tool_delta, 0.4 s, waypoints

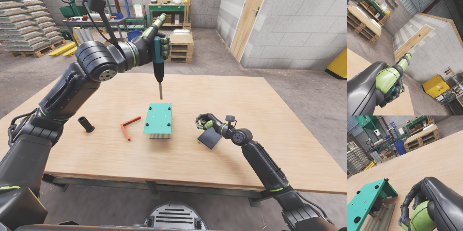R 112 489 404, -89 43 14, 16 0 99, 0, tips 17 39 106, 19 52 108, 7 44 66, -10 42 60, -21 41 54. L 14 113 398, 99 6 14, 14 -1 -99, 0, tips 65 -96 79, 22 -36 71, 5 -35 72, -11 -34 72, -29 -48 79. Base. Head 2 47. Camera 1368, 0 73 68, 100 0 0

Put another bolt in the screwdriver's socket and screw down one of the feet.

R528494490511531497500t500502499i500497498m500500499l499500500 L501501503500499500500t500500500i500497494m500496493r500499494l500500499 B500500500 E500500
